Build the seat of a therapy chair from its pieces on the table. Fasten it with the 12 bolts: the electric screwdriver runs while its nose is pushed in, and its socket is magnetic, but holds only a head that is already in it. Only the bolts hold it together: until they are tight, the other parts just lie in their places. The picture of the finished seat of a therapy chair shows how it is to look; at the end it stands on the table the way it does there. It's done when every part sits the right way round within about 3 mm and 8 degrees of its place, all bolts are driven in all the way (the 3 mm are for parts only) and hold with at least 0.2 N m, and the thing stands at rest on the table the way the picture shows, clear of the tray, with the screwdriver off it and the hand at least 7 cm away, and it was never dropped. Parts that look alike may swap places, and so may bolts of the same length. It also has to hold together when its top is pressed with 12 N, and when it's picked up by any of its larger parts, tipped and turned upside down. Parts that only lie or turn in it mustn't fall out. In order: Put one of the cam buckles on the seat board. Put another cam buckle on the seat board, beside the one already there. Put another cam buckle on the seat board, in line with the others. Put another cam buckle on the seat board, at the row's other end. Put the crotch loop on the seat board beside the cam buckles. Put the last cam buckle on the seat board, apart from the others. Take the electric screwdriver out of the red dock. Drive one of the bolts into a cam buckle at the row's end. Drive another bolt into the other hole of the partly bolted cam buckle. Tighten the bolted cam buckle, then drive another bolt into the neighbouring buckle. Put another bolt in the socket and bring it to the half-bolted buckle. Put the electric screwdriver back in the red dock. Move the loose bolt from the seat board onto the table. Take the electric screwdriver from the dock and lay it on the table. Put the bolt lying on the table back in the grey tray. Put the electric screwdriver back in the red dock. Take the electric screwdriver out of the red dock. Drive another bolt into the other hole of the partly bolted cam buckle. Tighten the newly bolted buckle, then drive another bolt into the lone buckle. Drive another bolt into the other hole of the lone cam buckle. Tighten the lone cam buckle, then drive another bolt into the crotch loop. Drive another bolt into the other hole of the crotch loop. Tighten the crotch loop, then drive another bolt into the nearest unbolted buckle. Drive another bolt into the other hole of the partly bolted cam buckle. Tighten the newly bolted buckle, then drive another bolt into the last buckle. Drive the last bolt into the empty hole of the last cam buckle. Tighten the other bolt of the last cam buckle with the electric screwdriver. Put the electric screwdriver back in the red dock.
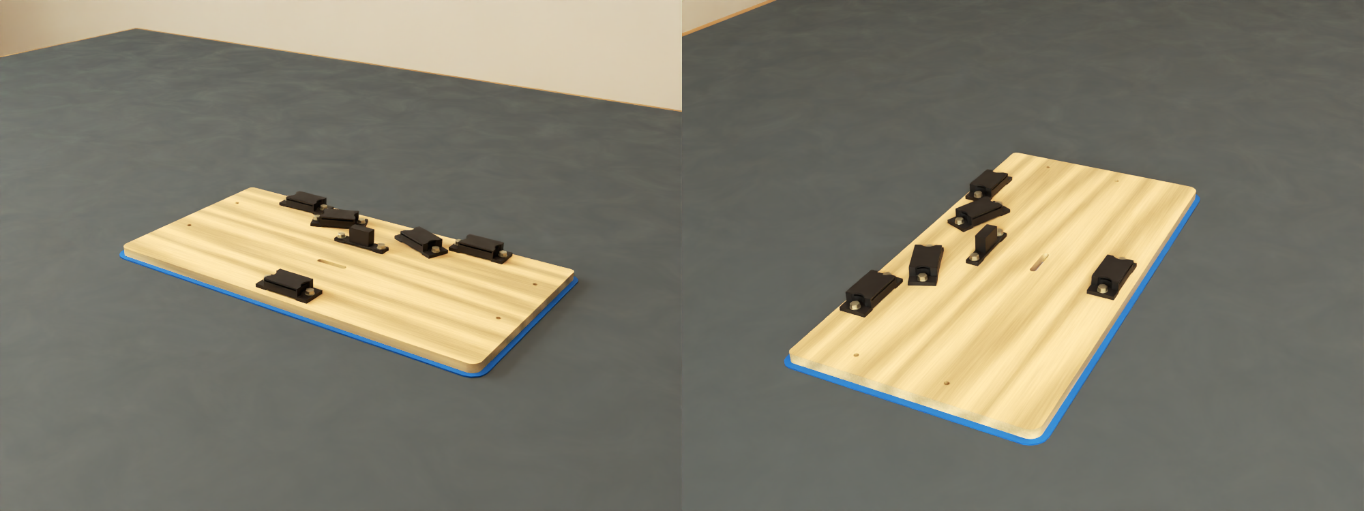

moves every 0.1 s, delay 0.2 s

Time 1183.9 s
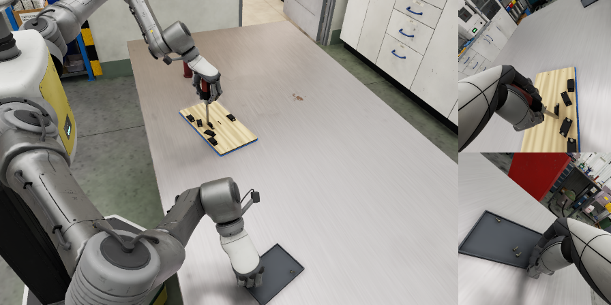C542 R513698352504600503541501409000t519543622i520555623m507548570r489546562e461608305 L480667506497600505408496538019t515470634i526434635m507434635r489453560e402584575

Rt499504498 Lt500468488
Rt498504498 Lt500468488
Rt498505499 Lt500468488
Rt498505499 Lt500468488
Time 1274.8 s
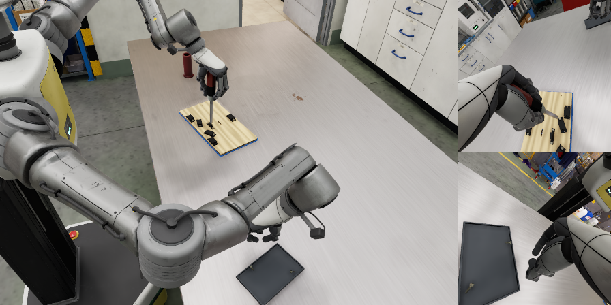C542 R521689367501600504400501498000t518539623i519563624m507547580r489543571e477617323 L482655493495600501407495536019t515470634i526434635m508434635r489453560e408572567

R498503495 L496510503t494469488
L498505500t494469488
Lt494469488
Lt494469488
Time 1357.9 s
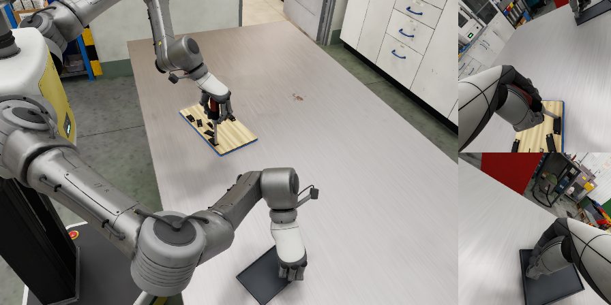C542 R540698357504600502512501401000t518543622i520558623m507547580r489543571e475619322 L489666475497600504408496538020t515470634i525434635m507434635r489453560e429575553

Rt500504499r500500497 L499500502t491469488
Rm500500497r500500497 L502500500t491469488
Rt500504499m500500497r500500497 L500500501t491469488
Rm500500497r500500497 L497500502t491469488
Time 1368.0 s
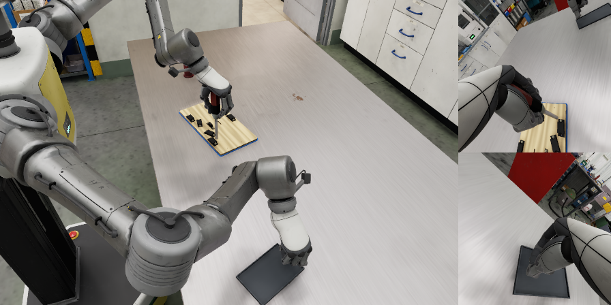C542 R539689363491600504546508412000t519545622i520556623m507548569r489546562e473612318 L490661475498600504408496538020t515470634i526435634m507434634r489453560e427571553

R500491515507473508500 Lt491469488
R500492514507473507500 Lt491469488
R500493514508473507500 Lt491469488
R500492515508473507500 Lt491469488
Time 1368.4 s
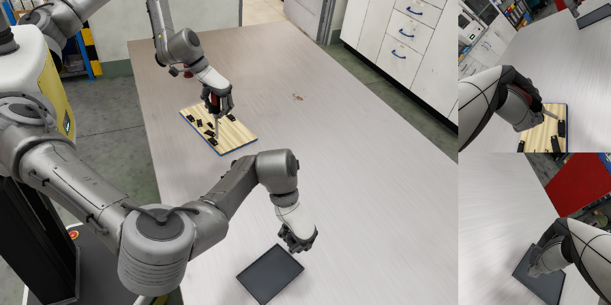C542 R538685370476597506576522439000t519545622i520556623m507548569r489546562e472608316 L490661475497600504408496538020t515470634i526435634m507434634r489453560e428570553

R500492516509474506500 Lt491469488
R499493516510474506500 Lt491469488
R497494515510474506500 Lt491469488
R497494515510474505500 Lt491469488
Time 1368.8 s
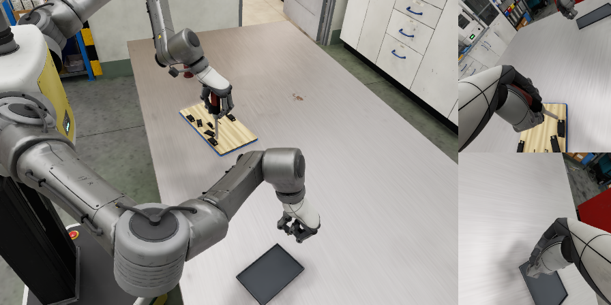C542 R538682376464593505590536477000t519545622i520556623m507548569r489546562e471606316 L490661475498600504408496538020t515470634i526435634m507434634r489453560e428570553

R496495517511474504500 Lt491469488
R496496518512474504500 Lt491469488
R496497518512474504500 Lt491469488
R496497517512473504500 Lt491469488
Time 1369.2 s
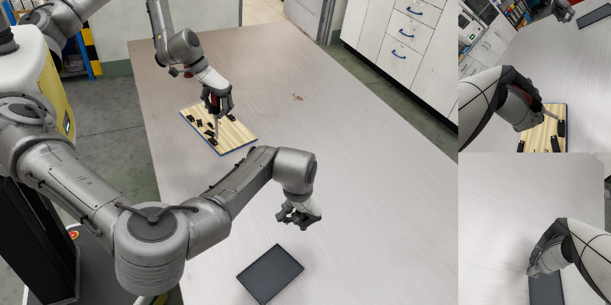C542 R537680383456590503588543520000t519545622i520556623m507548569r489546562e472607317 L490661475498600504408496538020t515470634i526435634m507434634r489453560e428570553

R495498517512473503500t501504498i501496498 Lt491469488
R495498517512474502500 Lt491469488
R494498517512474502500e511511516 Lt491469488
R494499517512473501500 Lt491469488
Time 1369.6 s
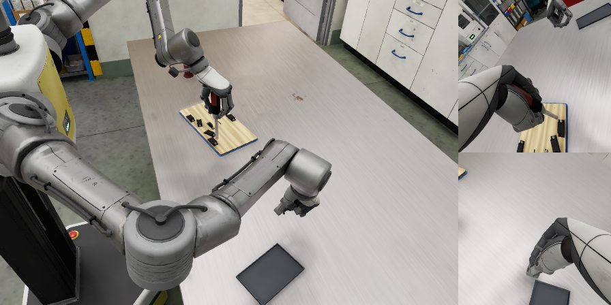C542 R535680390451587499569540560000t519545622i520556623m507548569r489546562e475611321 L490661475498600504408496538020t515470634i526435634m507434634r489453560e428570553

R494500518512473500500 Lt491469488
R494500518512473500500 Lt491469488
R493501517512473499500 Lt491469488
R493501517512473499500 Lt491469488
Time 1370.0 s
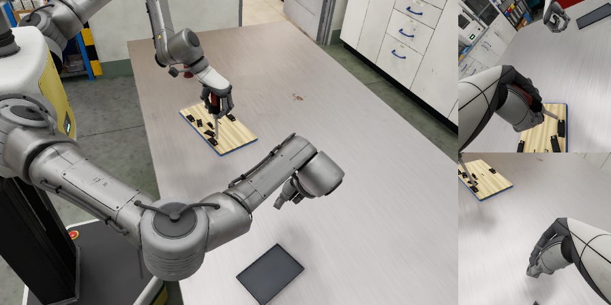C542 R534680397452587495538526589000t519545622i520556623m507548569r489546562e480617328 L490661475498600504408496538020t515470634i526435634m507434634r489453560e427570553

R492502517511474498500 Lt491469488
R492502517510474497500 Lt491469488
R492502516510474496500e511509526 Lt491469488
R492502515510474495500 Lt491469488
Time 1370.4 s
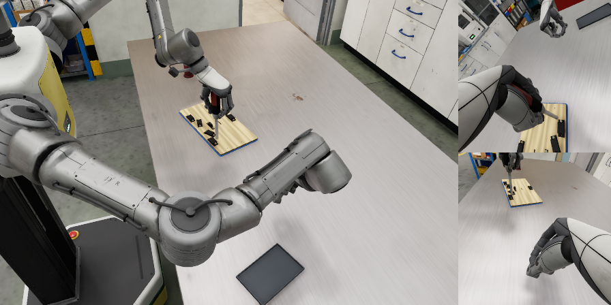C542 R531681404457590492500509600000t519545622i520556623m507548569r489546562e484623338 L490661475498600504408496538020t515470634i526435634m507434634r489453560e427570553

R492502514510474493500 Lt491469488
R491503513511476491500 Lt491469488
R490504512512477489500 Lt491469488
R490504511512478487500 Lt491469488
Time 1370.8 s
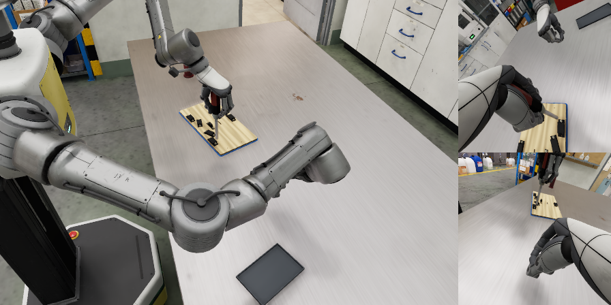C542 R529683410469595492461495592000t519545622i520556623m507548569r489546562e486627344 L490661475498600504408496538020t515470634i526435634m507434634r489453560e427571552

R491504510514480486500 Lt491469488
R491504508516482485500e494508490 Lt491469488
R491505507517484484500 Lt491469488
R492505506518484484500 Lt491469488
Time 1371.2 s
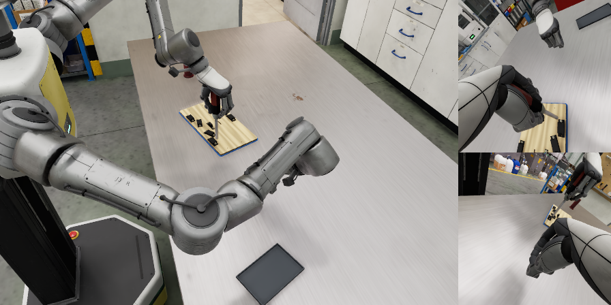C542 R526686416490599505433489573000t519545622i520556623m507548569r489546562e484630341 L490661475498600504408496538020t515470634i526435634m507434634r489453560e427571552

R492506506519486484500 L501497499500499500500t491469488
R492507507520490483500 L504494498499498501500t491469488
R491508506521493482500 L513488495495496504500t491469488
R490508507522497482500 L525483490491493508500t491469488
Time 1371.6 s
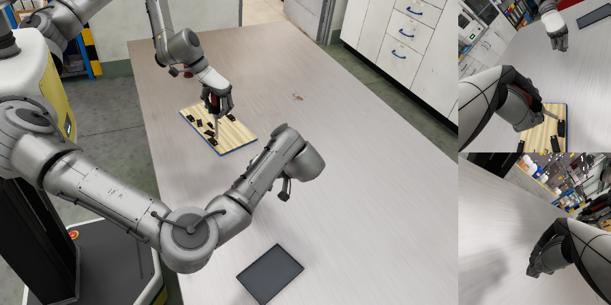C542 R524688420510594533416491553000t519545622i520556623m507548569r489546562e478637333 L491660475497600504407496537020t515470634i526435634m507434634r489453560e427570552

R491509507520499484500e476522479 L536482486489490510500t491469488
R493511505517500487500 L543483483486488511500t491469488
R495511504512500491500t501504499 L546487482484487511500t491469488
R497510503506500496500 L546491481483486511500t491469488
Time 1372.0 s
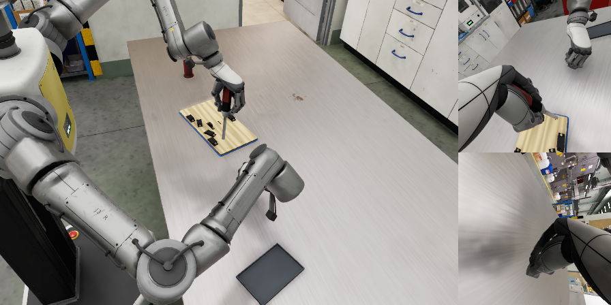C542 R522691424530575559412498547000t519545622i520556623m507548569r489546562e468646323 L503654469485598489405488527019t515470634i526435634m507434634r489453560e433565541

R498508502502500499500 L544496482482486509500t491469488
R499505500501500499500 L541501483483487508500t491469488
R499502500 L532507484486489506500t491469488
L519511485491492504500t491469488e515525485
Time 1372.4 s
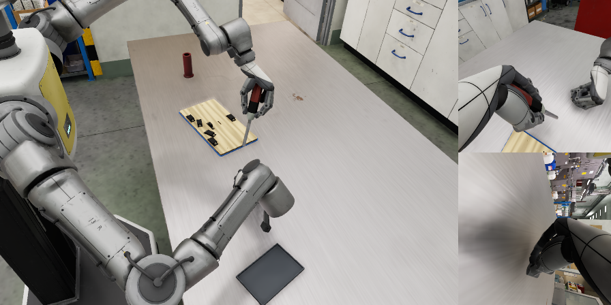C542 R521696425534568565412499547000t519545622i520556623m507548569r489546562e465650323 L523651459474588460403477513019t515470634i526435634m507434634r489453560e444576533

L507512489495496502500t491469488
L500509493t491469488
L498505497t491469488
L498501499t491469488
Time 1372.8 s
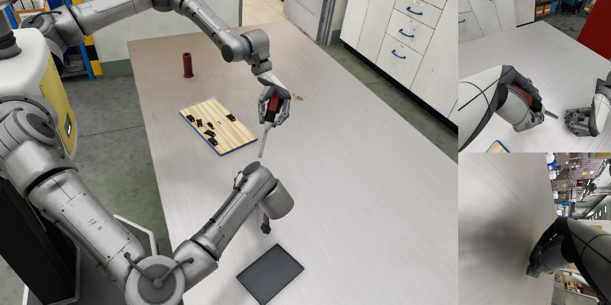C542 R521696425535567566412500547000t519545622i520556623m507548569r489546562e465650322 L531656453473580447404472507019t515470634i526435634m507434634r489453560e448584529

L498500500500499499500t491469488
Lt491469488
Lt491469488
L498498501t491469488
